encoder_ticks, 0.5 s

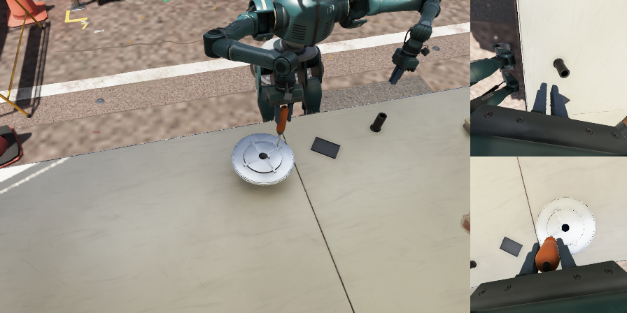R joints 107 48 -91 89 -89 90 -139, 547 -263 1056, 26 0 -97, 0 -100 0, 32. L joints 108 80 -99 124 -81 80 125, 381 293 976, 16 -21 -96, 97 -13 19, 9. Torso joints 354. Base. Camera 1240 -597 1914, -55 13 -83, 22 97 0
3264,2592,1011,3062,1036,3077,471,32,3272,2961,921,3462,1128,2955,3474,9,354,0,0,2048

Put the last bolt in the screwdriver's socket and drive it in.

3262,2594,1011,3066,1034,3074,474,0,3281,2981,942,3350,1246,3077,3452,10,354,0,0,2048
